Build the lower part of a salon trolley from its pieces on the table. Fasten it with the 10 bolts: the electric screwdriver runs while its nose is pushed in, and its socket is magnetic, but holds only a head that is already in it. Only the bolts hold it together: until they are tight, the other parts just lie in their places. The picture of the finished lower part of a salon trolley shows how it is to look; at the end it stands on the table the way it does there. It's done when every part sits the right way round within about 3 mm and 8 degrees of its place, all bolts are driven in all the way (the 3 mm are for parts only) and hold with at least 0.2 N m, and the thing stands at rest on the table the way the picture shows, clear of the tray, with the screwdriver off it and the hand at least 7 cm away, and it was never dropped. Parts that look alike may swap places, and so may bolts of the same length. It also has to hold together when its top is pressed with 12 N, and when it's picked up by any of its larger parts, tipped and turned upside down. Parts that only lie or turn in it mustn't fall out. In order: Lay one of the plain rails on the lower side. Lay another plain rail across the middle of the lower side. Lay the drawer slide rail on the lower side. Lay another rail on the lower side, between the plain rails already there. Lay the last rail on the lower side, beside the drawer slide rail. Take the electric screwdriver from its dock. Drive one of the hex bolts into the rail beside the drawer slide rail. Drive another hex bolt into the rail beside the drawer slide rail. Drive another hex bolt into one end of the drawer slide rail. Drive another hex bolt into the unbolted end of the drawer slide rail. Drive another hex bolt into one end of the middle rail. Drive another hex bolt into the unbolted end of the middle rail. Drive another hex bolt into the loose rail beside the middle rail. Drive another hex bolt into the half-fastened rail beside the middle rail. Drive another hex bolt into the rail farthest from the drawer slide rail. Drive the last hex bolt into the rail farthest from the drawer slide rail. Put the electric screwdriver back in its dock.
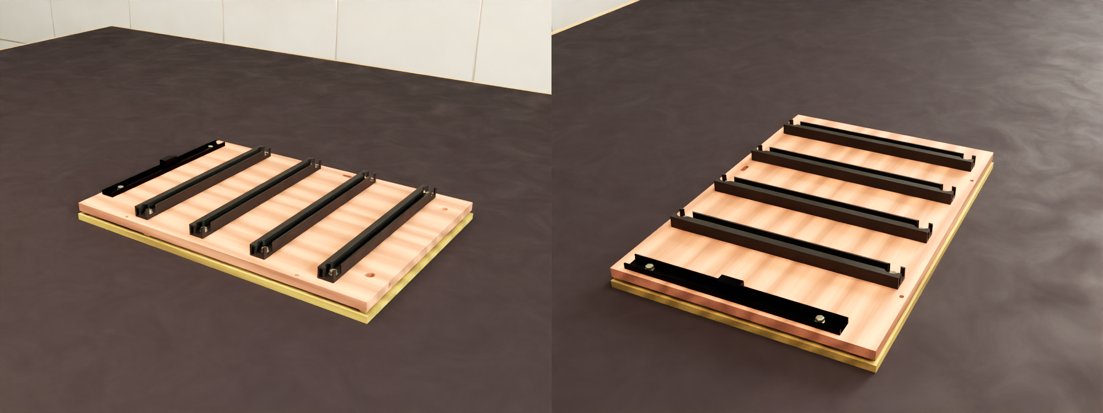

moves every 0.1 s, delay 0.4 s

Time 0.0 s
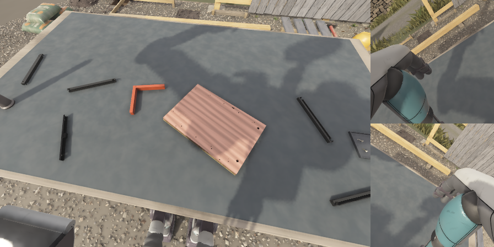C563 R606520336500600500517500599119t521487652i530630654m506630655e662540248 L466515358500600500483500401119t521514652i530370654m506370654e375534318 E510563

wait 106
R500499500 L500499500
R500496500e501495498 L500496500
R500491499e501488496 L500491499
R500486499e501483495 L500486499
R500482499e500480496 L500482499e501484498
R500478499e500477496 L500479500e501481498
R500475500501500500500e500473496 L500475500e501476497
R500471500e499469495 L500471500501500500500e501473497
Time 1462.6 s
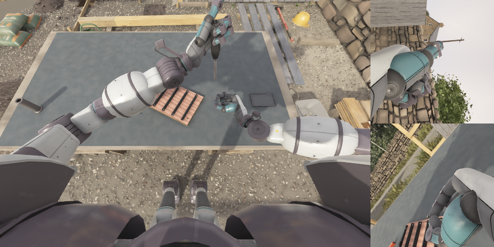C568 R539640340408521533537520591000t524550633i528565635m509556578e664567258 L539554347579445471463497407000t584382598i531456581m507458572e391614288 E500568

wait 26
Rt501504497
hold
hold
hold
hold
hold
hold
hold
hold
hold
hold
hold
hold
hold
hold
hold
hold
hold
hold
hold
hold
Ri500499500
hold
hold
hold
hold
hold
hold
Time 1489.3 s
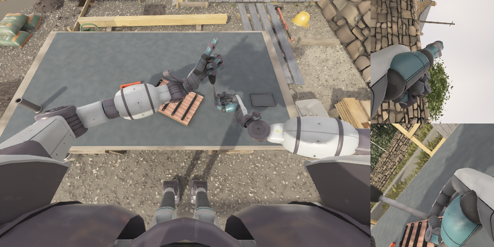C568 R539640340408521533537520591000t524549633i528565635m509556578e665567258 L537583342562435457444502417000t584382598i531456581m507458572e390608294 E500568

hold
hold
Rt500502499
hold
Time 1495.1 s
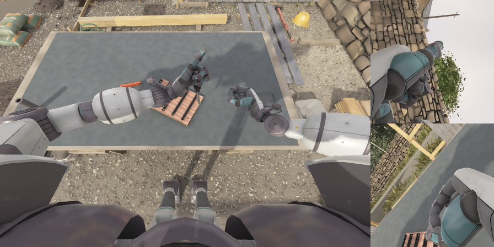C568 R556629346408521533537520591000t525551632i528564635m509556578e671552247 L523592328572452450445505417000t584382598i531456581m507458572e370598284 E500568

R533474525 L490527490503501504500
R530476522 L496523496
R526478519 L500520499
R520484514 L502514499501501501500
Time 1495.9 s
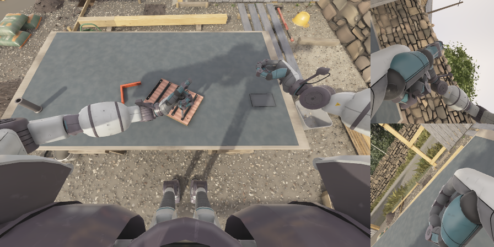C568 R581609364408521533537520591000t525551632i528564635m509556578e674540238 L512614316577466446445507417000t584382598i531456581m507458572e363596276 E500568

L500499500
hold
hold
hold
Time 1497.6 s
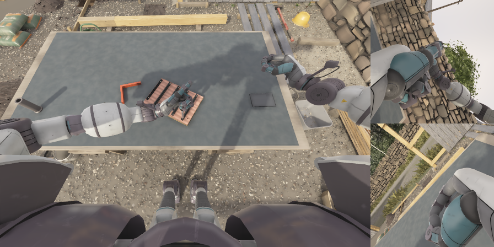C568 R585606366408520533537520591000t525551632i528564635m509556578e674539238 L512617316577467445444507417000t584382598i531456581m507458572e364597277 E500568

hold
hold
hold
hold
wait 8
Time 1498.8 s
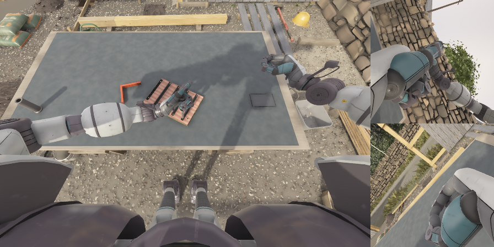C568 R585606366408520533537520591000t525551632i528564635m509556578e674539238 L512617316577467445444507417000t584382598i531456581m507458572e364597277 E500568

hold
hold
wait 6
L500500500
L500502500
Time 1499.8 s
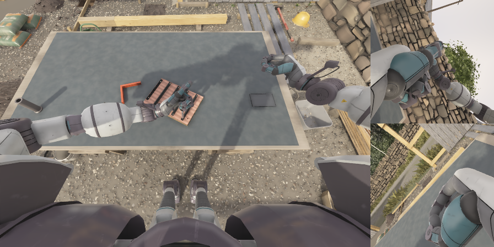C568 R585606366408520533537520591000t525551632i528564635m509556578e674539238 L512617316577467445444507417000t584382598i531456581m507458572e364597277 E500568

L501503500
L501504499
L501503499
L500503499
hold
L500502499
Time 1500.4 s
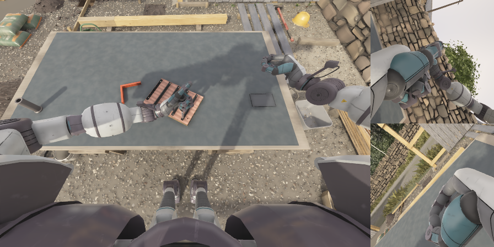C568 R585606366408520533537520591000t525551632i528564635m509556578e674539238 L512617316577467445444507417000t584382598i531456581m507458572e364597277 E500568

L501502499
L501502499
L500501500
L500499500
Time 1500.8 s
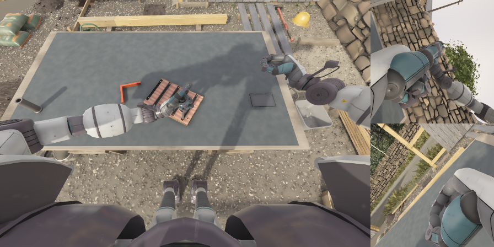C568 R585606366408520533537520591000t525551632i528564635m509556578e674539238 L512619316577467445444507417000t584382598i531456581m507458572e365598276 E500568

hold
hold
hold
hold
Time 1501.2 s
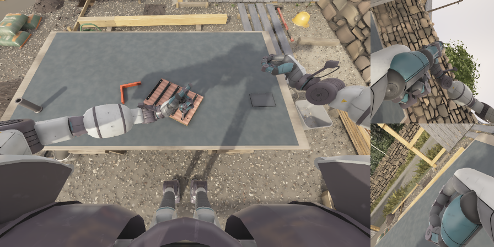C568 R585606366408520533537520591000t525551632i528564635m509556578e674539238 L512620316577468445444507417000t584382598i531456581m507458572e365598276 E500568

hold
L500500500
hold
hold
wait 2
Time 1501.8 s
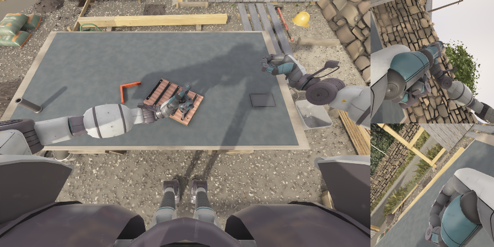C568 R585606366408520533537520591000t525551632i528564635m509556578e674539238 L512619316577467445444507417000t584382598i531456581m507458572e365598276 E500568

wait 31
L499499500
hold
L499499500
L499500500
L499500500
hold
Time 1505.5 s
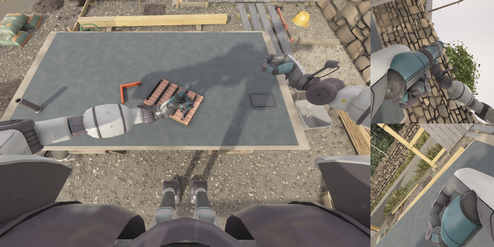C568 R585606366408520533537520591000t525551632i528564635m509556578e674539238 L512619316577468445444507417000t584382598i531456581m507458572e365598276 E500568

L501499501
L501499502
L501499502
L500499501
L498500499
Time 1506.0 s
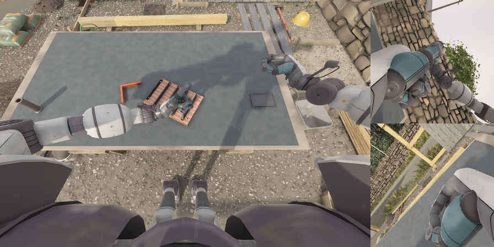C568 R585606366408520533537520591000t525551632i528564635m509556578e674539238 L512619316577468445444507417000t584382598i531456581m507458572e365598276 E500568

hold
L498500499
L499500500
L500500501
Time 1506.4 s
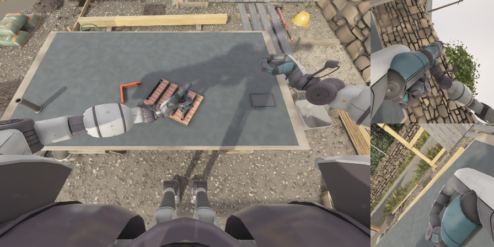C568 R585606366408520533537520591000t525551632i528564635m509556578e674539238 L512619316577467445444507417000t584382598i531456581m507458572e365598276 E500568

L501500501
L501500500
L501501499
L501502499
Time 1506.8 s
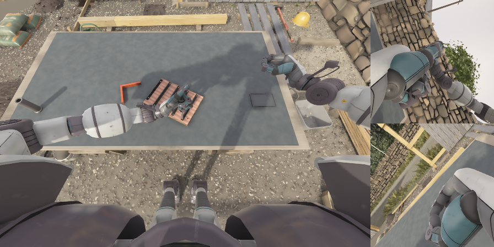C568 R585606366408520533537520591000t525551632i528564635m509556578e674539238 L511620316577467445444507417000t584382598i531456581m507458572e365598276 E500568

L501502499
L500499500
hold
hold
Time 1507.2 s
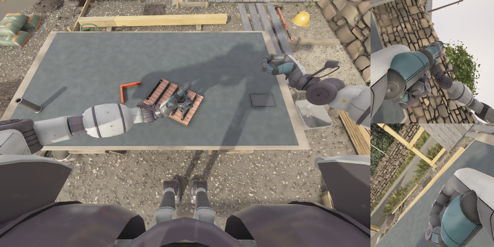C568 R585606366408520533537520591000t525551632i528564635m509556578e674539238 L511620316577468445444507417000t584382598i531456581m507458572e365598277 E500568

hold
hold
hold
L500500500
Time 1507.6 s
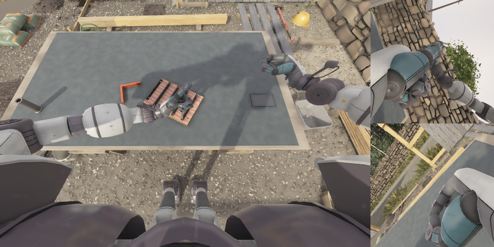C568 R585606366408520533537520591000t525551632i528564635m509556578e674539238 L511620316577468445444507417000t584382598i531456581m507458572e365598276 E500568

hold
hold
hold
hold
hold
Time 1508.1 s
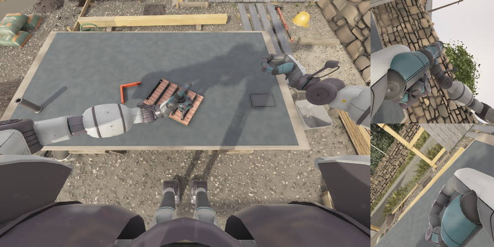C568 R585606366408520533537520591000t525551632i528564635m509556578e674539238 L511620316577468445444507417000t584382598i531456581m507458572e365598276 E500568

hold
hold
hold
hold
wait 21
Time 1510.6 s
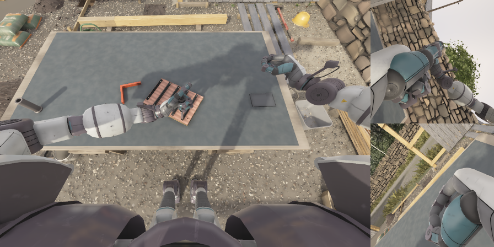C568 R585606366408520533537520591000t525551632i528564635m509556578e674539238 L511620316577468445444507417000t584382598i531456581m507458572e365598276 E500568

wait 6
L500499500
L500498499
L501498499
L503498498
L504499498
hold
L501500499
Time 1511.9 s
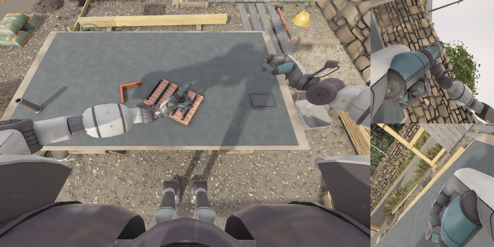C568 R585606366408520533537520591000t525551632i528564635m509556578e674539238 L511619316577468445444507417000t584382598i531456581m507458572e365598276 E500568

L500501500
hold
hold
L499500499
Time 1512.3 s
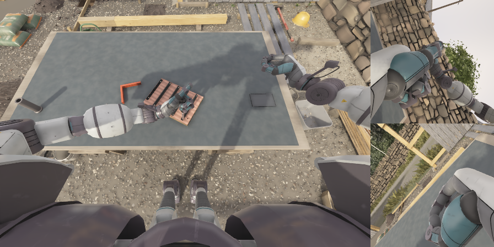C568 R585606366408520533537520591000t525551632i528564635m509556578e674539238 L512619316577467445444507417000t584382598i531456581m507458572e365598276 E500568

hold
L499500500
L499500500
L500500501
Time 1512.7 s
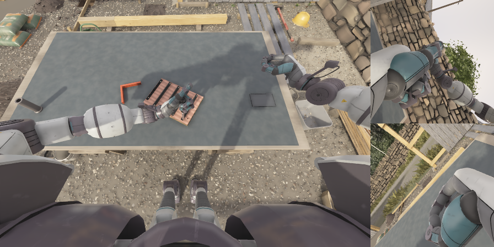C568 R585606366408520533537520591000t525551632i528564635m509556578e674539238 L512620315577468445444507417000t584382598i531456581m507458572e365599276 E500568

L501500502
L501500503
hold
L500499500
L499499499
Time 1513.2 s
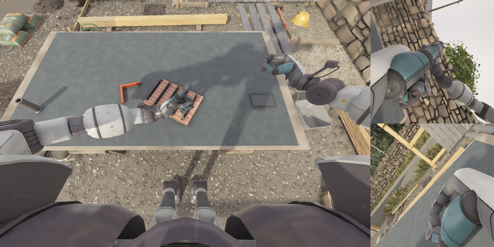C568 R585606366408520533537520591000t525551632i528564635m509556578e674539238 L512620316577468445444507417000t584382598i531456581m507458572e365598276 E500568

L498499499
L498500500
hold
L500500501
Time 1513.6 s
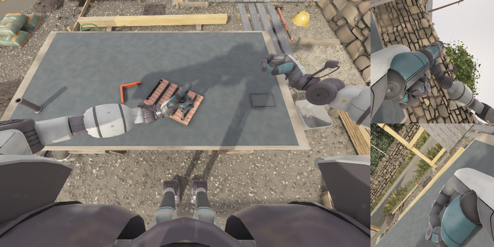C568 R585606366408520533537520591000t525551632i528564635m509556578e674539238 L512620316577468445444507417000t584382598i531456581m507458572e365598277 E500568

L501500501
hold
L501501499
L501501499
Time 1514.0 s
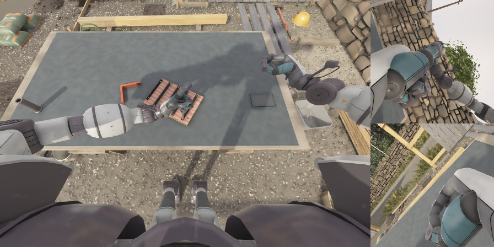C568 R585606366408520533537520591000t525551632i528564635m509556578e674539238 L512620316577467445444507417000t584382598i531456581m507458572e365598276 E500568

L501502499
L501502499
L501502499
L501502500
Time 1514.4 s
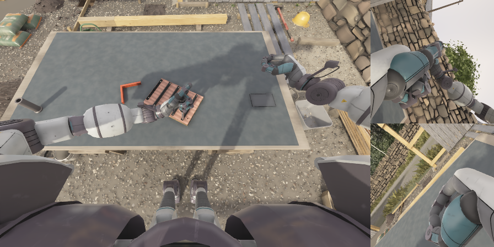C568 R585606366408520533537520591000t525551632i528564635m509556578e674539238 L512620316577467445444507417000t584382598i531456581m507458572e365599276 E500568

hold
hold
hold
hold
